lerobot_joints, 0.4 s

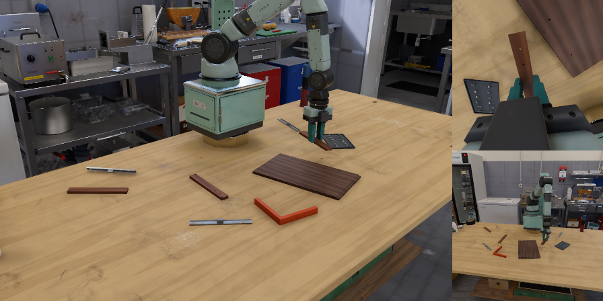R joints -30 47 -3 124 14 10 34, 338 146 68, 0 0 -100, -33 -95 0, 25. Camera 1220 -1065 647, -69 60 -40, 66 75 0
{"j1.pos": -29.8, "j2.pos": 46.6, "j3.pos": -2.9, "j4.pos": 123.9, "j5.pos": 13.6, "j6.pos": 10.1, "j7.pos": 33.7, "grip.pos": 26}

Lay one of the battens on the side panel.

{"j1.pos": -18.3, "j2.pos": 45.6, "j3.pos": -2.8, "j4.pos": 129.2, "j5.pos": 20.8, "j6.pos": 5.8, "j7.pos": 38.8, "grip.pos": 0}
